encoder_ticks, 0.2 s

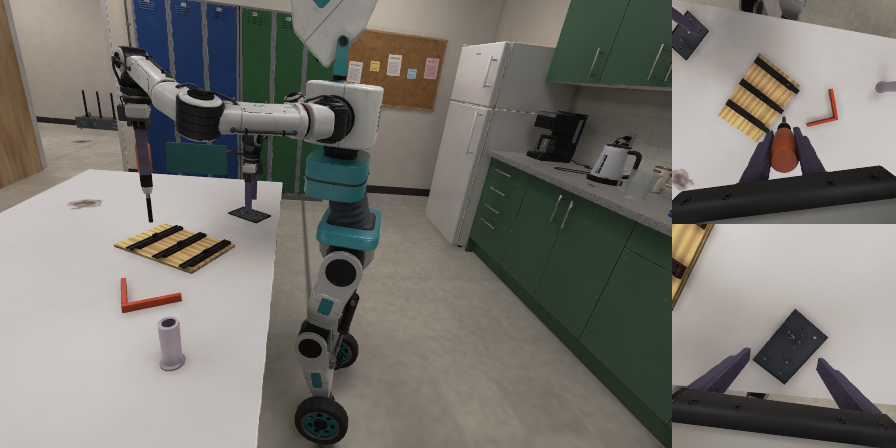R joints 85 36 -112 108 -102 68 63, 402 -142 64, 0 1 -100, 22 -98 -1, 122. L joints 90 48 -74 84 88 -106 69, 517 309 295, 0 0 -100, -55 84 0, 35. Torso joints 404. Base. Camera -102 1124 578, 11 -91 -40, -98 -16 11
3016,2453,779,3273,888,2820,2759,122,3074,2598,1200,3006,3052,847,2830,35,404,0,0,2048

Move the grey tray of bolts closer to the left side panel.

3023,2441,761,3279,887,2813,2580,122,3077,2584,1187,3055,3068,857,2857,25,407,0,0,2048
